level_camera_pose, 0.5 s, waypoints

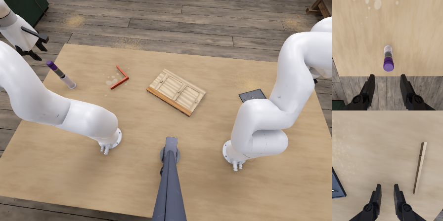R 727 722 482, -1 100 0, 99 1 12, 25. L -594 510 532, 0 100 0, -12 0 -99, 50. Camera 785, 0 91 41, 100 0 0
R682681370499600500599501512025 L352627383500600500488500401050

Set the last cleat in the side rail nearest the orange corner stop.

R698683371499600500599501512025
